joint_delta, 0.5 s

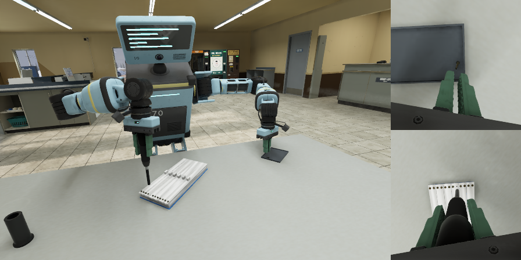R joints 121 25 -80 89 -95 102 99, 558 -115 203, 8 -6 -100, -58 -81 0, 34. L joints 134 86 -121 113 -98 75 47, 400 479 46, 2 3 -100, 33 -94 -2, 8. Torso joints 371. Base. Camera 1173 -84 474, -92 23 -32, 25 97 -4

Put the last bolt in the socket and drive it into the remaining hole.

R501500501500501501500466 L487496495493496484501501
